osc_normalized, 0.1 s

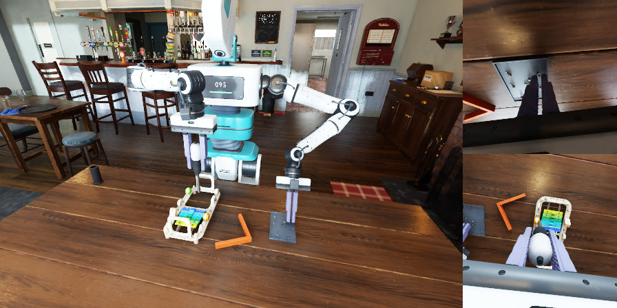R 510 10 292, 0 0 -100, -1 -100 0, 34. L 396 344 22, 50 3 -87, -7 100 0, 7. Base. Camera 1101 245 644, -88 -18 -45, -20 98 1

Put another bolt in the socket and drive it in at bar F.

[0.000, 0.000, 0.000, 0.000, 0.000, 0.000, 0.62, 0.002, -0.006, -0.008, 0.000, 0.000, 0.000, 0.87, 0.000, 0.000, 0.000]
